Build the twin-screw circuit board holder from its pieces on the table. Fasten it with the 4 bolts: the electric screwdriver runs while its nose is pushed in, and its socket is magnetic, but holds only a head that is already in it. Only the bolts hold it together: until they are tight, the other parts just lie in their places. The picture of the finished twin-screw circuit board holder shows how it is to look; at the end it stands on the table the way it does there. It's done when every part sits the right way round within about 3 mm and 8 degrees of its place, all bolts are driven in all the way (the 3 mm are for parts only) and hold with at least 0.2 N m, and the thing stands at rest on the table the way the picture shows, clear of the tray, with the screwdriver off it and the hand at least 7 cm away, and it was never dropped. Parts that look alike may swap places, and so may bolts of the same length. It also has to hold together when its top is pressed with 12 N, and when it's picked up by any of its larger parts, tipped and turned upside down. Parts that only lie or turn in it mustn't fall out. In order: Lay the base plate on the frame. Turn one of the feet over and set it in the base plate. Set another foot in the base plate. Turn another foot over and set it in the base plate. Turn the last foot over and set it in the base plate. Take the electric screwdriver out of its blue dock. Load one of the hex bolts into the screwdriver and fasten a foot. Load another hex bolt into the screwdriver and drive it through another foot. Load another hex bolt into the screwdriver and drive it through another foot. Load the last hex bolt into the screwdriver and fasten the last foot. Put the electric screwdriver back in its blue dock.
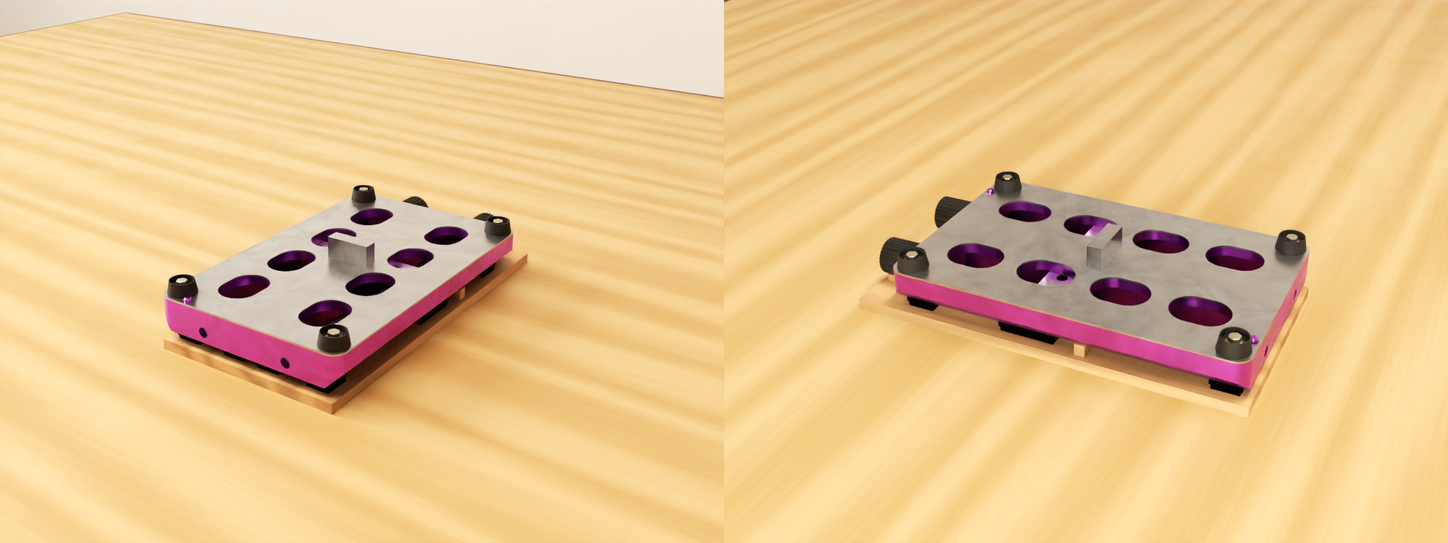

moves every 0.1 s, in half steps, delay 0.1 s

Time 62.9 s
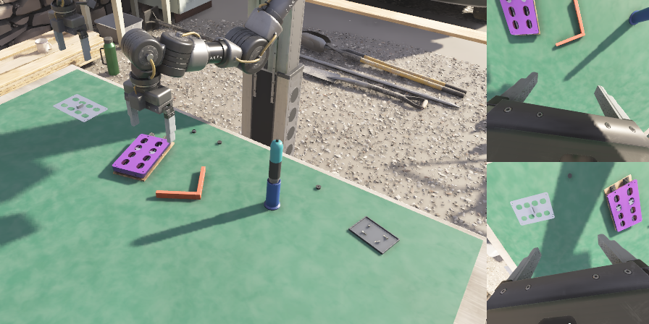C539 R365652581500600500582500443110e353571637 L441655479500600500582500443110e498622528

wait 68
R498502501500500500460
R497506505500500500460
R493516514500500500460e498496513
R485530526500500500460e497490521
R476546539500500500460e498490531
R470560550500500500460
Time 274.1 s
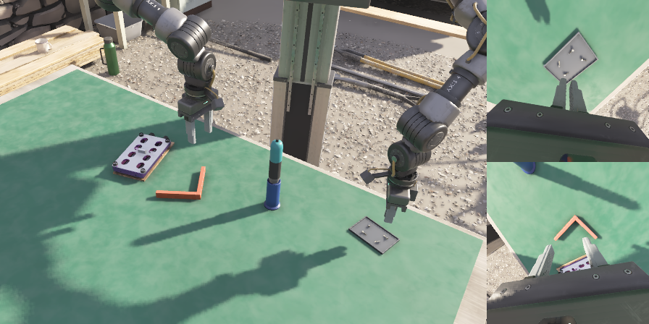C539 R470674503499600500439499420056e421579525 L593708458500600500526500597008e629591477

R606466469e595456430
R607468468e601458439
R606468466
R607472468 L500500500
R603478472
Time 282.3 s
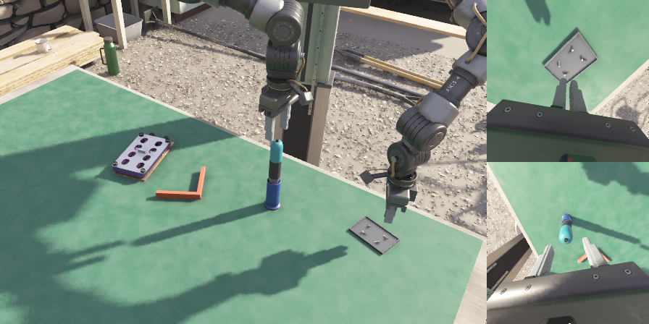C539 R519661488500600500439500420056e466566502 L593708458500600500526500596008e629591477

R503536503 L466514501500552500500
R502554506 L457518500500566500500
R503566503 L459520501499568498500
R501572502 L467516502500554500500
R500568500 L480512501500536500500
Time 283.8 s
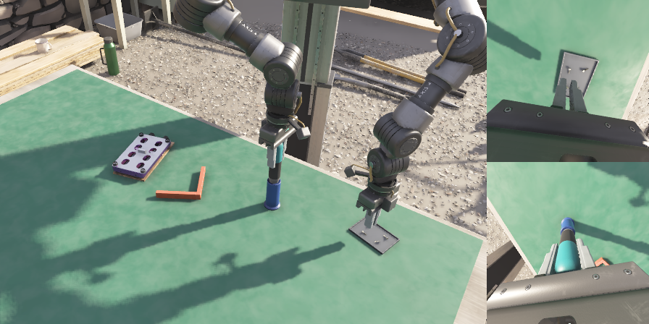C539 R520685489499600500440500420033e471583505 L583713459500600500576500565008e615593475

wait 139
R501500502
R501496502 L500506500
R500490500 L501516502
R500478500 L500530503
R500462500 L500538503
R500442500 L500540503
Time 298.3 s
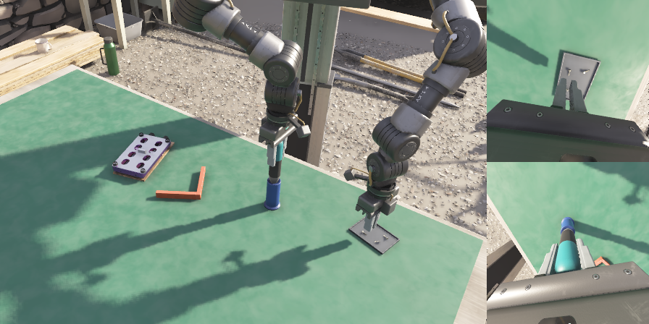C539 R520683489499600500440500420033e471582505 L583717459500600500576500565008e614595476

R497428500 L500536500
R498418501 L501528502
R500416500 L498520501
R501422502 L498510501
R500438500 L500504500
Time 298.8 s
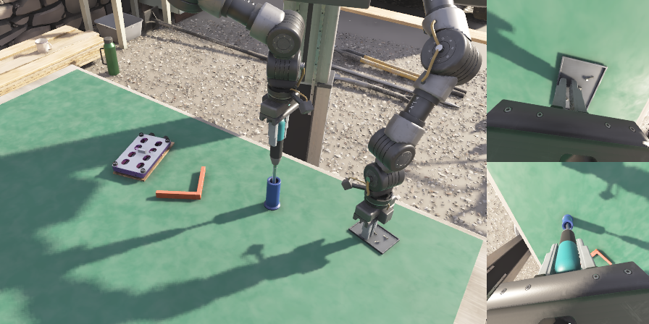C539 R520665489500600500440500420033e467571503 L583724459500600500576500565008e610602479

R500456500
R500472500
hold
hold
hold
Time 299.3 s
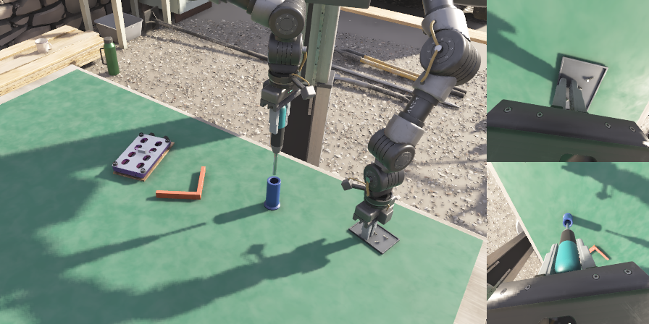C539 R520657489499600500440500420033e466564502 L583725459500600500576500565008e610602479

R500498500
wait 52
R497496503
R491492508499502498500e490484501 L501496502
R476484518499508498500e477468501 L501486502
R458474531500514500500 L500472500
R440470547500518500500e438468511 L499460498
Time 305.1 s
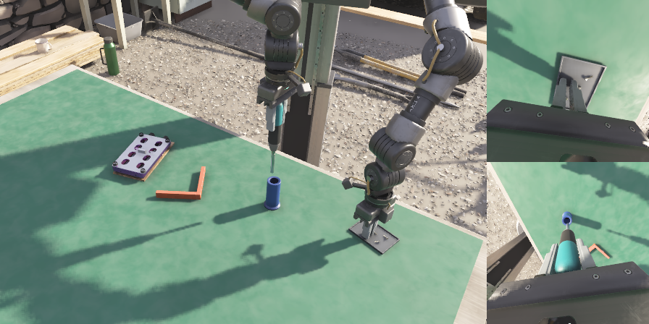C539 R517656491500600499437500422033e464562502 L583723459500600500576500565008e610601479

R424466559500522500500 L497454500
R413470565500524500500 L497458503
R408476567501526502500e410472531 L500466503
R412486566501526502500e423466533 L498478501
R421494561503522500500 Le505492496
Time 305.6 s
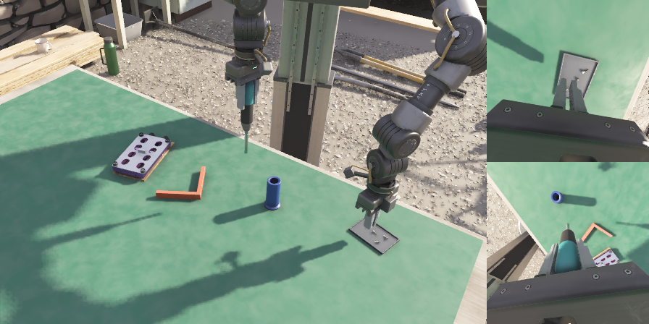C539 R495649507500600499422499438033e442553509 L583713459500600500576500565008e615593475

R437500550503518500500
R458500534500512500500 L500498500
R476504521500508500500
hold
hold
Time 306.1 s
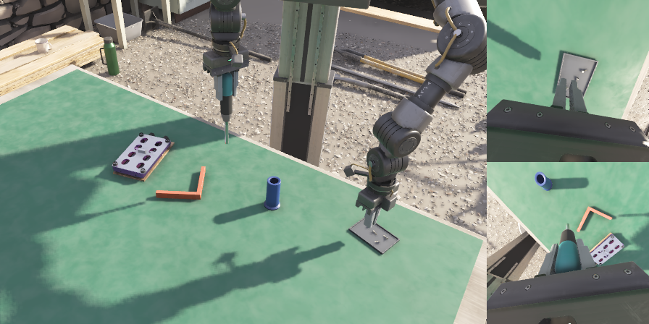C539 R485650515500600499416500446033e432553514 L583713459500600500576500565008e615593475

hold
hold
hold
hold
hold
